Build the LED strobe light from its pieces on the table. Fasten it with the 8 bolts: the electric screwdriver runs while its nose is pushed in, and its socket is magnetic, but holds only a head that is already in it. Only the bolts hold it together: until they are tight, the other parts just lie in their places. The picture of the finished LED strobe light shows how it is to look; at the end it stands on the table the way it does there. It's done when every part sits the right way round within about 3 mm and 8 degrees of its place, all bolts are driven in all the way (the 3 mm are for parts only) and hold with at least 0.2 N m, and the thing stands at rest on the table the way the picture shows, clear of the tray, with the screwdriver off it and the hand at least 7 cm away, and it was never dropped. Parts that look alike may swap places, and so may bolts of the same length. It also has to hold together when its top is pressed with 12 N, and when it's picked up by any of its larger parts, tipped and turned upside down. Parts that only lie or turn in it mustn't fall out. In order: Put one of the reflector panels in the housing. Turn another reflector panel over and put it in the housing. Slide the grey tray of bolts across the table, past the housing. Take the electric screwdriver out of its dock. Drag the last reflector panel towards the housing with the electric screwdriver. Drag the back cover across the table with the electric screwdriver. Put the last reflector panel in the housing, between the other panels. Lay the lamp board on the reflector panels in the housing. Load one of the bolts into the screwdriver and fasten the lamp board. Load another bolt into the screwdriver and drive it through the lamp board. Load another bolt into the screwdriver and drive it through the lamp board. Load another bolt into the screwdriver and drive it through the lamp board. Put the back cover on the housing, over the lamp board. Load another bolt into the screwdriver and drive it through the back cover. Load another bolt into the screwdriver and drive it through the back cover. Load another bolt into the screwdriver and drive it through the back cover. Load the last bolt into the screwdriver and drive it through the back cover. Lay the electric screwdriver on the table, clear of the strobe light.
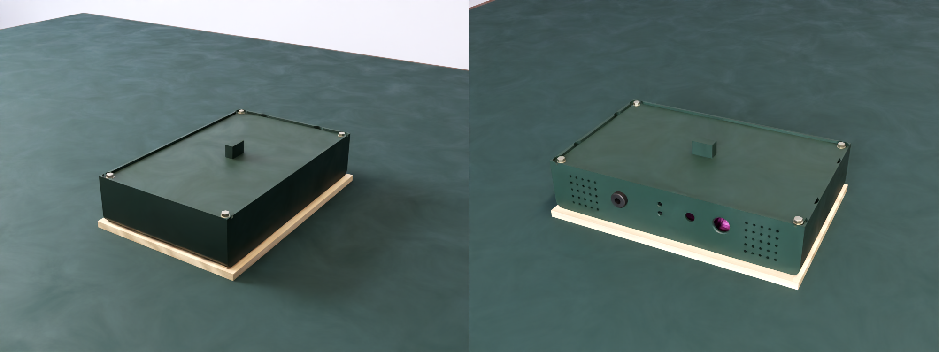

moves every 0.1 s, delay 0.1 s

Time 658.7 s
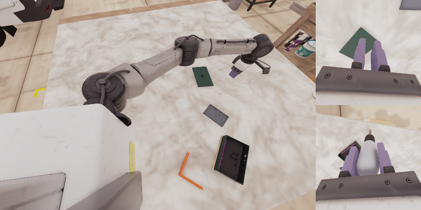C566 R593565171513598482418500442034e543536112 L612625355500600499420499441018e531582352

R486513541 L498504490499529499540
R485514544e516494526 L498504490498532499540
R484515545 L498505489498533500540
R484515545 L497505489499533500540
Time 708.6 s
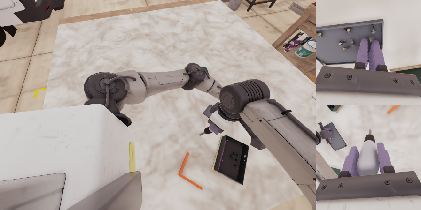C565 R558603271513597481418500443034e563543201 L609674301496600498550500414008e539601332

hold
hold
hold
hold
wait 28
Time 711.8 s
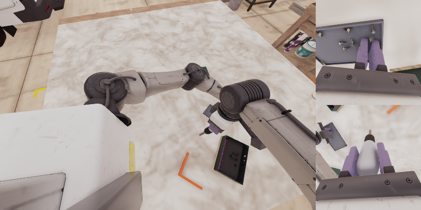C565 R558603271513597481418500443034e563543201 L609674301496600498550500414008e539601332

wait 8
L500501500
L501500501
L502500501
L502501501
hold
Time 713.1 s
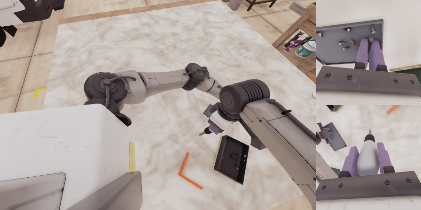C566 R558603271513597481418500443034e563543201 L610674302496600498550500413008e540601332

L501502501500500500497
hold
hold
hold
hold
